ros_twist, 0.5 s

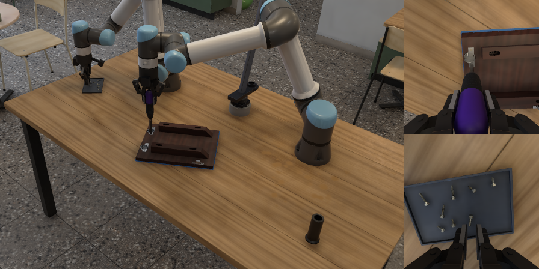R 348 -692 802, 0 0 -100, 81 59 0, 11. L 431 -158 954, 1 0 -100, -50 87 0, 31. Camera 1465 943 1866, -63 -50 -59, -64 77 4

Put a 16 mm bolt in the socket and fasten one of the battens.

right_twist: {linear: {x: -0.005, y: 0.000, z: -0.017}, angular: {x: 0.00, y: 0.00, z: -0.17}}
right_gripper: {position: 0.011}
left_twist: {linear: {x: 0.000, y: 0.000, z: 0.000}, angular: {x: 0.00, y: 0.00, z: 0.00}}
left_gripper: {position: 0.021}
